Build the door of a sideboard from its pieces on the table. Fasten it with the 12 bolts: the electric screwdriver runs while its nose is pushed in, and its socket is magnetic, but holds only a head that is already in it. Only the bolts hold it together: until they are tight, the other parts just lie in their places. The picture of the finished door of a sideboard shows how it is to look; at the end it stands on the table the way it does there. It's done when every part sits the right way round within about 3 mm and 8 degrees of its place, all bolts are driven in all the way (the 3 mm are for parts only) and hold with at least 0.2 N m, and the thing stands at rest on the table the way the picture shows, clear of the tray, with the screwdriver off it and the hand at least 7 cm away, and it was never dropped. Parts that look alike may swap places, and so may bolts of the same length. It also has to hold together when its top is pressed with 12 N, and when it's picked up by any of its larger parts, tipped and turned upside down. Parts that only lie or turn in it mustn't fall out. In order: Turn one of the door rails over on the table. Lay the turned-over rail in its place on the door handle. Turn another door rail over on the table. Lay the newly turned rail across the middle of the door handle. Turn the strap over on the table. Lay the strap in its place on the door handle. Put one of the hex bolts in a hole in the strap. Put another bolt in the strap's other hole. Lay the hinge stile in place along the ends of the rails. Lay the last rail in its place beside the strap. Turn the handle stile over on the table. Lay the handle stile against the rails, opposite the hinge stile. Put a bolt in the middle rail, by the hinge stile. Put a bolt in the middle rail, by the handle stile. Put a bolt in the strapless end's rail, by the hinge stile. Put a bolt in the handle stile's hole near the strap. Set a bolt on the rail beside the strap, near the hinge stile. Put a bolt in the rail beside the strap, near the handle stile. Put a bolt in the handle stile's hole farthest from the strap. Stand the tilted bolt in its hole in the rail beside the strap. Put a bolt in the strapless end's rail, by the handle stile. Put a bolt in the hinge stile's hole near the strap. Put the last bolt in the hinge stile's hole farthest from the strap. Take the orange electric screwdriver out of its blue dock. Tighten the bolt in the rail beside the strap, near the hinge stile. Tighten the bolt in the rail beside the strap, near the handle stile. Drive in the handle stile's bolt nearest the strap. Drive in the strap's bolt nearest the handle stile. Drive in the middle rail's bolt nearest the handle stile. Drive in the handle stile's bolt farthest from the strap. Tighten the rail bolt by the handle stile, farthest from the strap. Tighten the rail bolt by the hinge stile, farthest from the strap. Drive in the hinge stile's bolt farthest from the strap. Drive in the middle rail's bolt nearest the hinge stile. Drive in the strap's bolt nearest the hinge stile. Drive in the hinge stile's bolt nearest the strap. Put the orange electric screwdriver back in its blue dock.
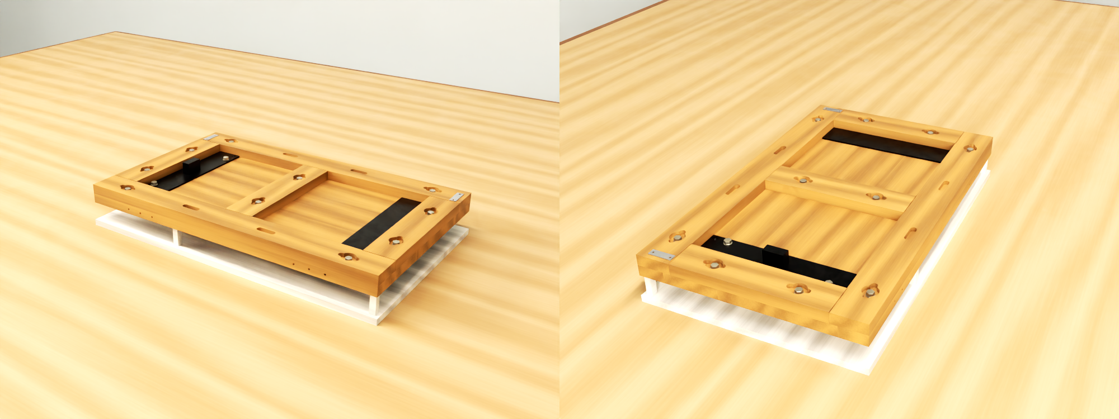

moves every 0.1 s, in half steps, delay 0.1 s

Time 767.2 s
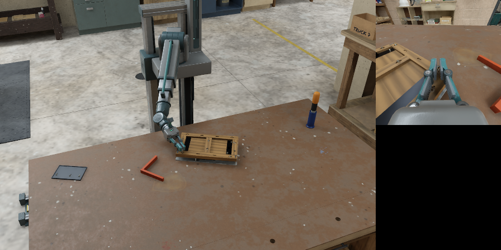C535 R482792617550516415414499450006e457772687

R498514501
R500510500
hold
hold
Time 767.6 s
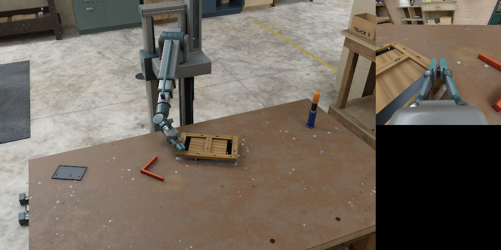C535 R482794617550516415414499450006e457773687

hold
hold
hold
hold
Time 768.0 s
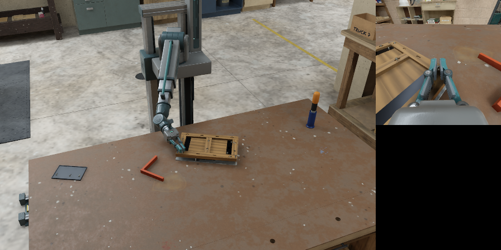C535 R482794617550516415414499450006e457774687

hold
hold
hold
hold
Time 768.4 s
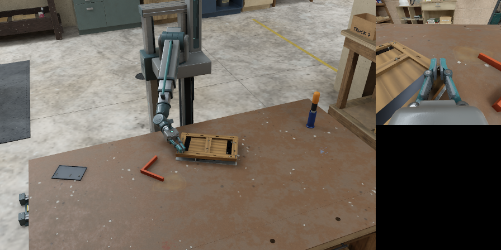C535 R482794617550516415414499450006e457773687

hold
hold
hold
hold
